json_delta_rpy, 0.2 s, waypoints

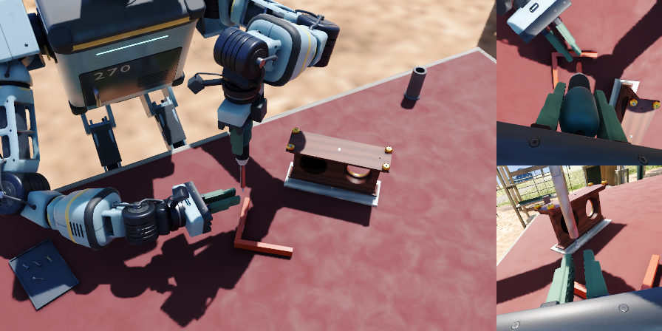R 538 79 861, -1 99 -14, 100 1 0, 13. L 537 104 1023, 0 0 -100, -66 75 0, 34. Base. Camera 1166 -195 1727, -60 30 -74, 44 90 0

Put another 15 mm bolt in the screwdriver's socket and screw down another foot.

{"right": {"position": {"x": -2.3, "y": -27.3, "z": 1.8}, "rotation": {"roll": -4.5, "pitch": -5.9, "yaw": 1.8}, "grip": 0.08}, "left": {"position": {"x": -6.4, "y": 14.8, "z": 25.6}, "rotation": {"roll": 0.0, "pitch": 0.0, "yaw": 6.9}, "grip": 0.00}, "base": {"forward": 0.1, "left": -0.1, "turn_left": 0.0}}
